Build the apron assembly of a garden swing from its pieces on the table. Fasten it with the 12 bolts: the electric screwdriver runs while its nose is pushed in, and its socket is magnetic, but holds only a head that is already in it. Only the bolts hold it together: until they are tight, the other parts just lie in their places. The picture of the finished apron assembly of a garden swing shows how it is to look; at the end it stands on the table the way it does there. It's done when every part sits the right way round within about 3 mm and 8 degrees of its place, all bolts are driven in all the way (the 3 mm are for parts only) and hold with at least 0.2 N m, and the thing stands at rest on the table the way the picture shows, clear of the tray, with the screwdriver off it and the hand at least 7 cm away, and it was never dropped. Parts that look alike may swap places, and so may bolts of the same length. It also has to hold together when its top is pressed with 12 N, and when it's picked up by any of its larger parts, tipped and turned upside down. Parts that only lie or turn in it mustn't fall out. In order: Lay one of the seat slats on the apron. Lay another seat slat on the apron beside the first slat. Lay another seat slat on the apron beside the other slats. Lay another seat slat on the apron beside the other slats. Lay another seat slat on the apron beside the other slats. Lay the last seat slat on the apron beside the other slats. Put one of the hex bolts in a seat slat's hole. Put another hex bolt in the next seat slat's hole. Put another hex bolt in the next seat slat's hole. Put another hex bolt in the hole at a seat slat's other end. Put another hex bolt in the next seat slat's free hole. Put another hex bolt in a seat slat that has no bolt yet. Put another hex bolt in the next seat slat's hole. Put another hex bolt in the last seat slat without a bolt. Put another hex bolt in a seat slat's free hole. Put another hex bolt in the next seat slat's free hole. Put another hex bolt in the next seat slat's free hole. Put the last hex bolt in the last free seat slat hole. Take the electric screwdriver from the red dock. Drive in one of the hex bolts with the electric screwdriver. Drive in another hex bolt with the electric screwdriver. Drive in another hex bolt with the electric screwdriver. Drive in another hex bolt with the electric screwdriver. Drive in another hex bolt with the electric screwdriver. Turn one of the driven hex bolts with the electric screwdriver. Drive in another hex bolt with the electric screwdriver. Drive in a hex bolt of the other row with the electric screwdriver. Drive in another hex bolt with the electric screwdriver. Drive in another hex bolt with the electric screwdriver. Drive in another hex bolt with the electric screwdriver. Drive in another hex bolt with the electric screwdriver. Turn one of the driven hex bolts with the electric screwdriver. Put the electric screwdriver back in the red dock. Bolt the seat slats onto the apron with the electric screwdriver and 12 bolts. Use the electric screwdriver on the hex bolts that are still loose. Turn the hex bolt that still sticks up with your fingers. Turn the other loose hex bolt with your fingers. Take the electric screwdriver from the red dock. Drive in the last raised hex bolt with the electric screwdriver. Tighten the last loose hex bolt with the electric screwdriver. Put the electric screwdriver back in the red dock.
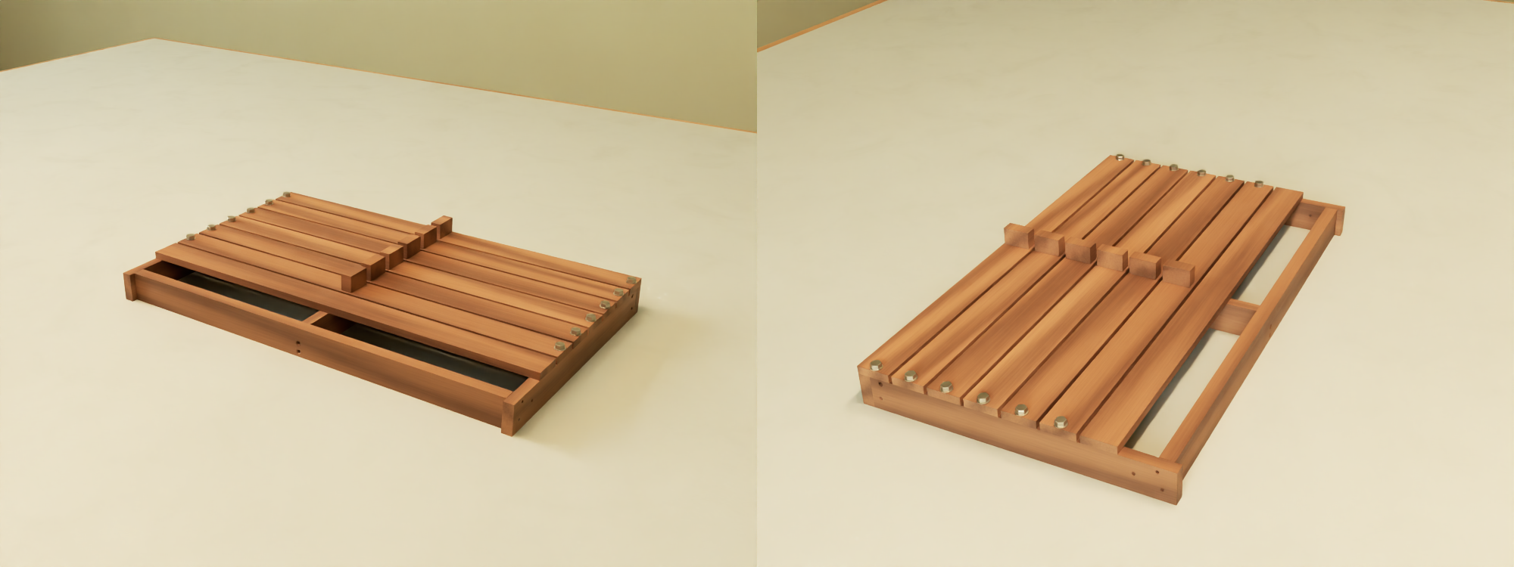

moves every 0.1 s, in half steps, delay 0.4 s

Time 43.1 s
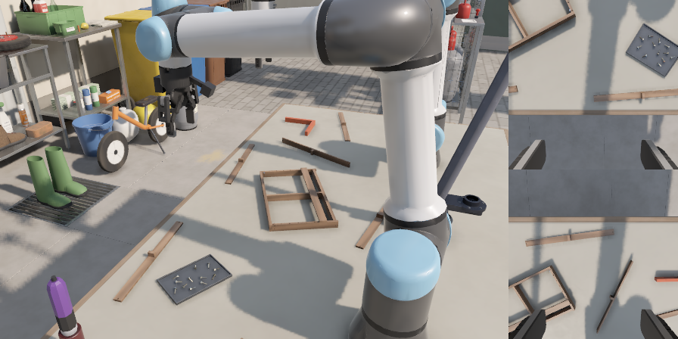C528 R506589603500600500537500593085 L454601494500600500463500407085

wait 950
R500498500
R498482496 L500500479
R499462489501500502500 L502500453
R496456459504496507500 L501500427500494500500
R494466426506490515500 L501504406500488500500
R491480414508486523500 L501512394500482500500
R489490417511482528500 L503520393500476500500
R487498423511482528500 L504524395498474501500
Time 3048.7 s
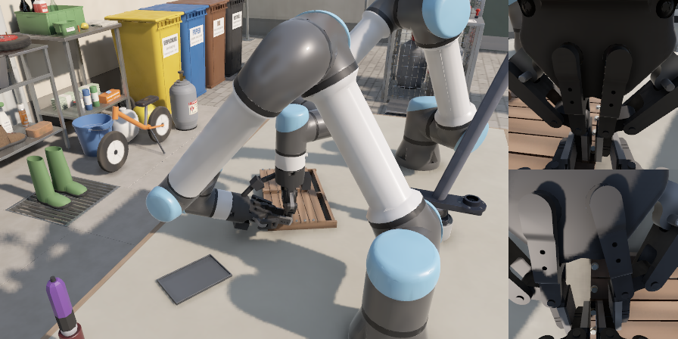C528 R521663488499600501491499600005 L519662488592534518519500402031

hold
hold
hold
hold
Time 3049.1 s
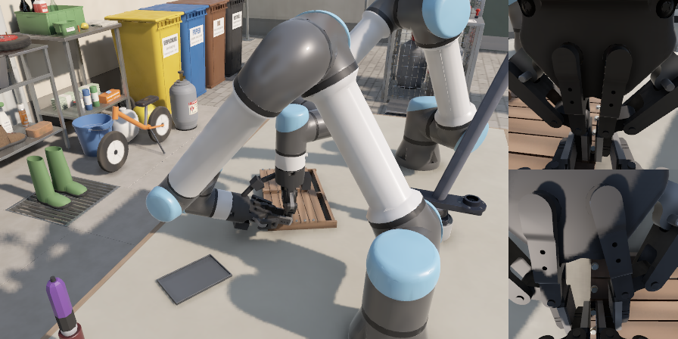C528 R521663488499600501491499600005 L519662488592534518519500402031

hold
hold
hold
hold
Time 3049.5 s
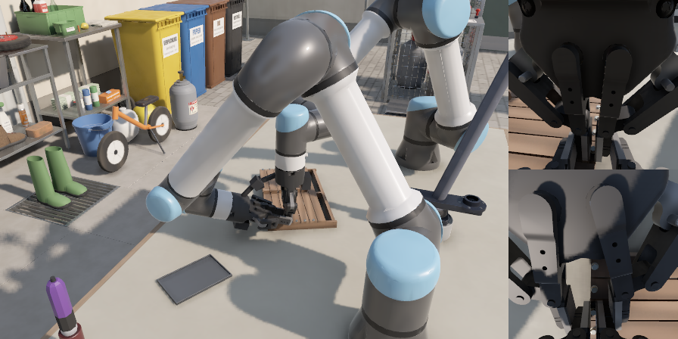C528 R521663488499600501491499600005 L519662488592534518519500402031

hold
hold
hold
hold
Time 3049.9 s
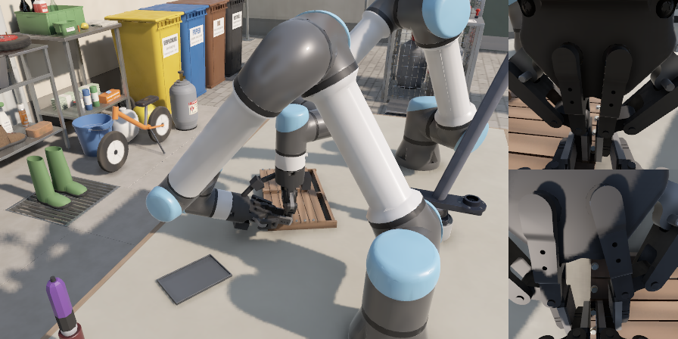C528 R521663488499600501491499600005 L519662488592534518519500402031

hold
hold
hold
hold
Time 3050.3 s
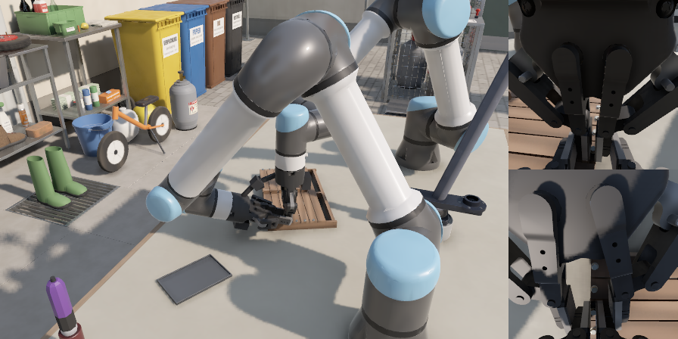C528 R521663488499600501491499600005 L519662488592534518519500402031

hold
hold
hold
hold
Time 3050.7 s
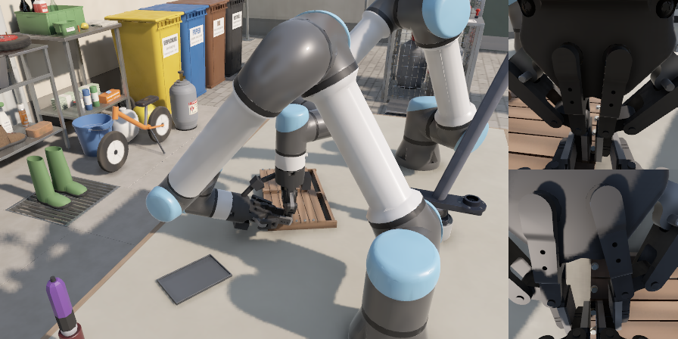C528 R521663488499600501491499600005 L519662488592534518519500402031

hold
R502534499499496498500
R502536499499492498500
R503536501499490498500
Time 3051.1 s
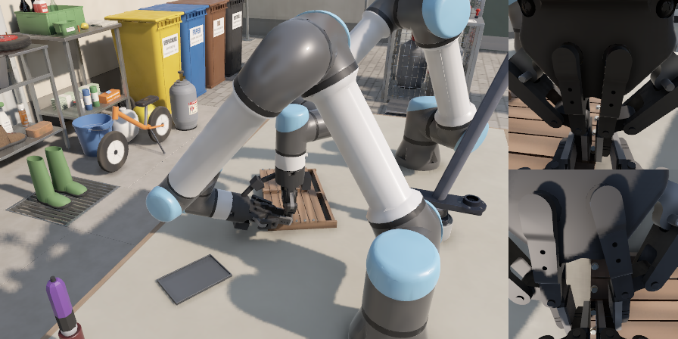C528 R521663488499600501491499600005 L519662488592534518519500402031

R503538501498488501500
R503538501498488501500
R503538501499486498500
R502538499499486498500
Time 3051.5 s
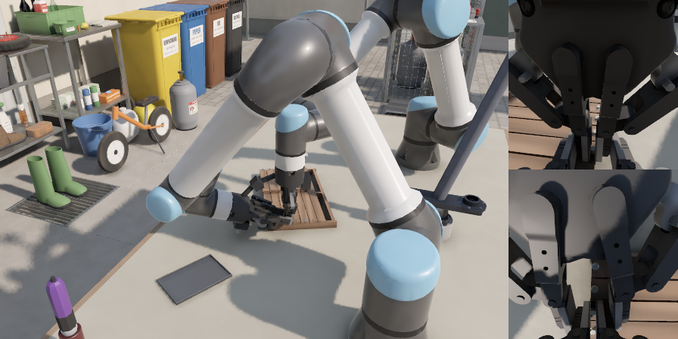C528 R521663488499600501489499599005 L519662488592534518519500402031

R503538501498488501500
R503540501498488501500
R501538502499486498500 L498500501
R500538500497486499500
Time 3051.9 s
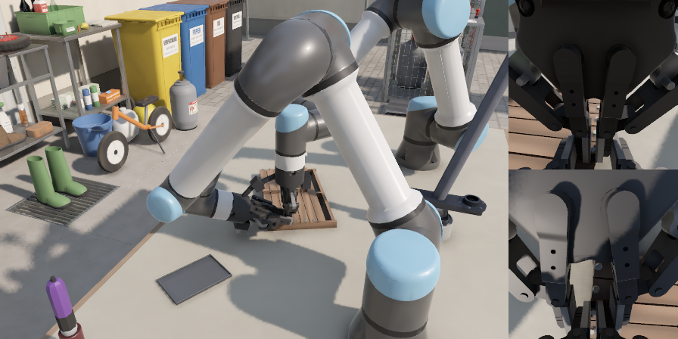C528 R521663488500600501482499598005 L519662488592533519520500402031

R503538501498488501500
hold
hold
R503538501500494500500
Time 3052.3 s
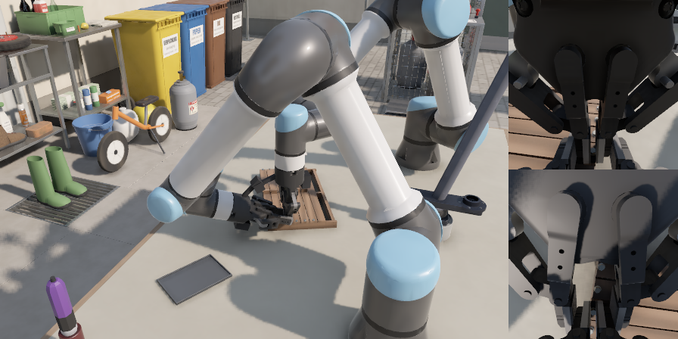C528 R521663488500600501477499597005 L519662488592533519520500402031

hold
hold
hold
hold
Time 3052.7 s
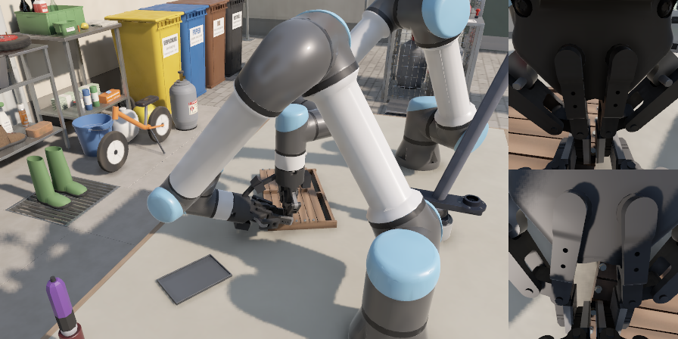C528 R521663488499600501475499597005 L519662488592533519520500402031

hold
hold
hold
hold
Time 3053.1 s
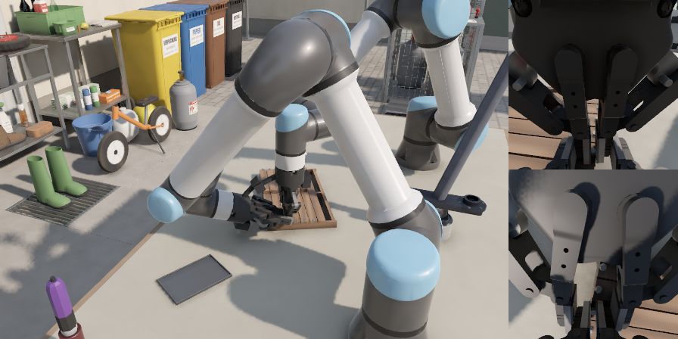C528 R521663488499600501474499597005 L519662488592533519520500402031

hold
hold
hold
hold
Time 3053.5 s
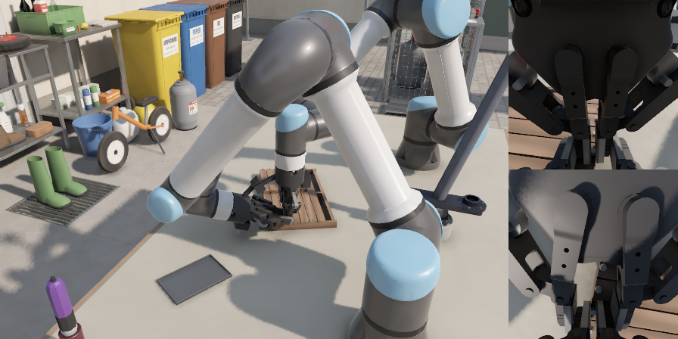C528 R521663488499600501474499597005 L519662488592533519520500402031

hold
L498500501500498500500
L497500499500492500500
L497500499500488500500
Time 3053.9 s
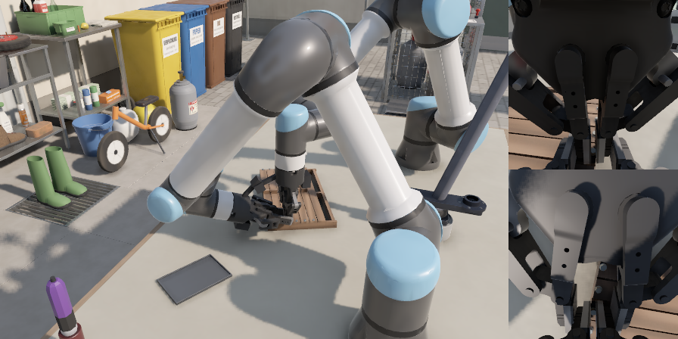C528 R521663488499600501474499597005 L519662488592533519520500402031

L497500499500484500500
L498500501500484500500
L500500500500484500500
L498500501500488500500
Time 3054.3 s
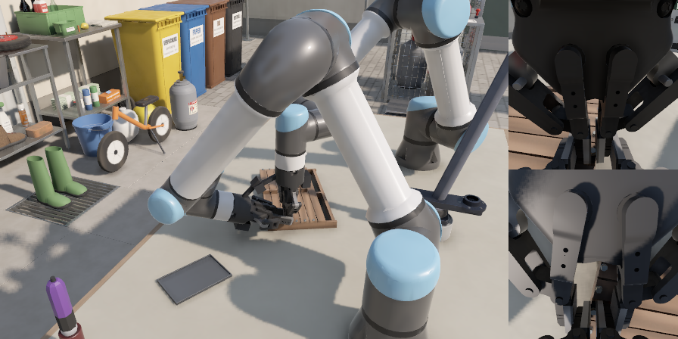C528 R521663488499600501472499596005 L519662488592533523524500403031

L498500501500492500500
hold
hold
hold
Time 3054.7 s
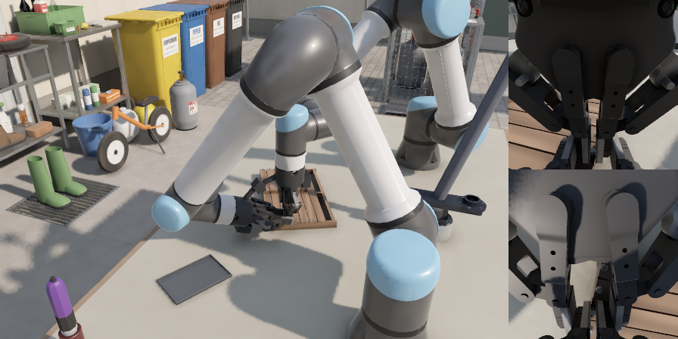C528 R521663488499600501472499596005 L519662488589533531533500406031

hold
hold
hold
hold
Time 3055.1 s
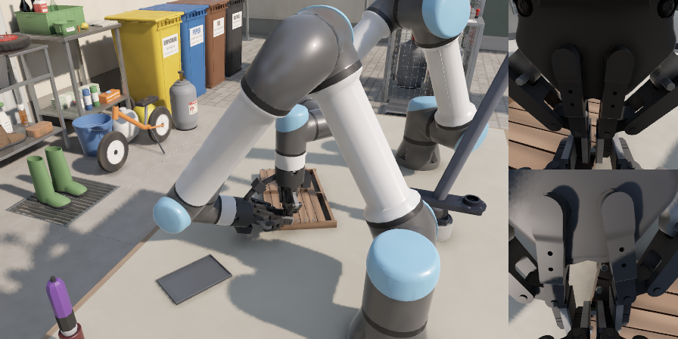C528 R521663488499600501472499596005 L519662488589533532533500406031

hold
hold
hold
R503540501500500500500
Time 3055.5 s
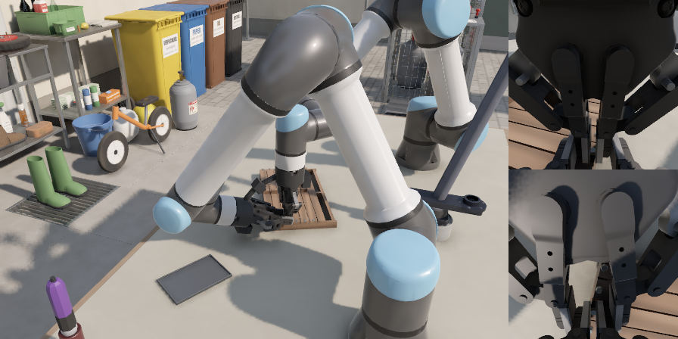C528 R521663488499600501472499596005 L519662488589533532534500406031

R503540501500496500500
R503538501500492500500
R503538501500490500500
R503538501500488500500
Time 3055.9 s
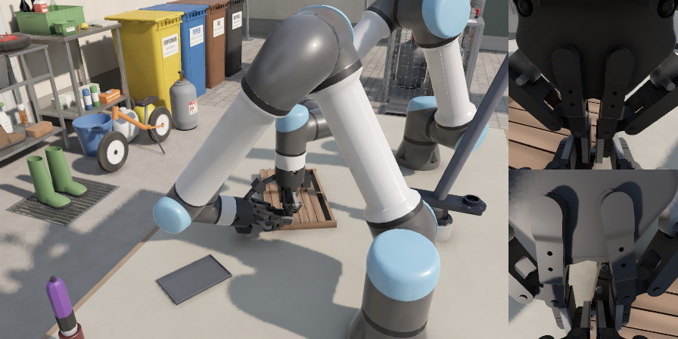C528 R521663488499600501472499596005 L519662488589533532534500406031

R503538501500488500500
R503538501500488500500
R503538501500488500500
R503540501500486500500
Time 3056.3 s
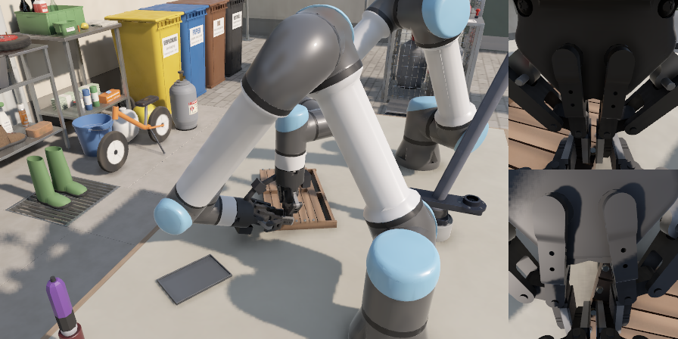C528 R521663488499600501468499595005 L519662488588533533535500406031

R503538501500486500500
R503538501500486500500
R503538501500486500500
R503540501
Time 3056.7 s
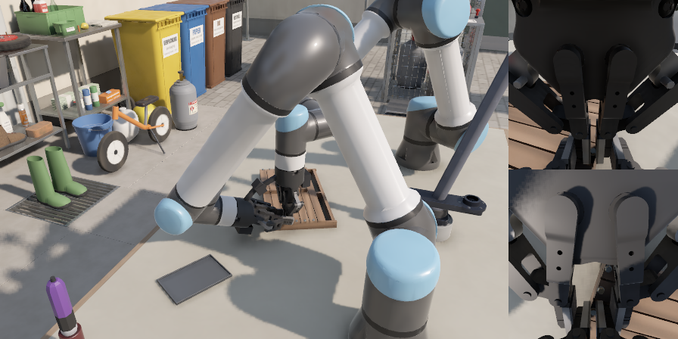C528 R521663488499600501462499593005 L519662488588533533535500407031

hold
hold
hold
hold
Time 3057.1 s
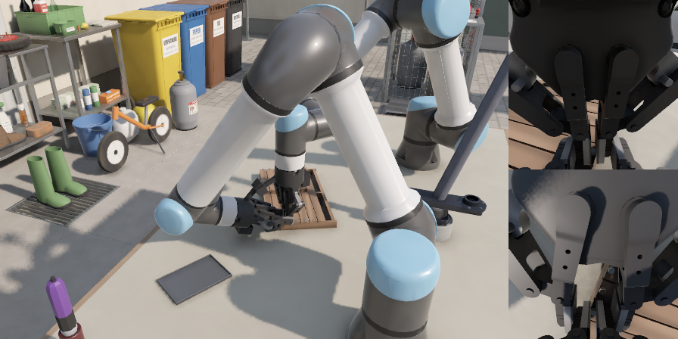C528 R521663488499600501457499590005 L520662488588534534536500407031

hold
hold
hold
hold
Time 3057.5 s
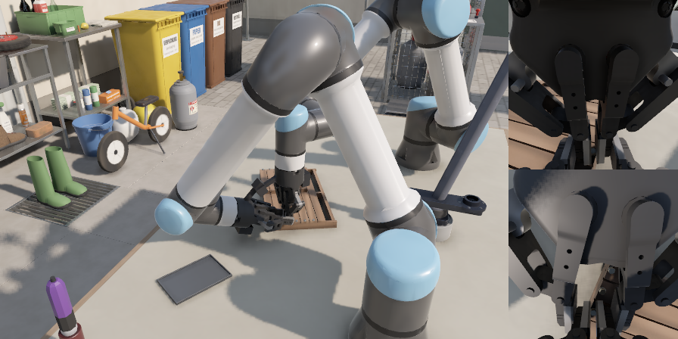C528 R521663488499600501457499590005 L519662488588534534536500407031

R503538501
hold
hold
hold
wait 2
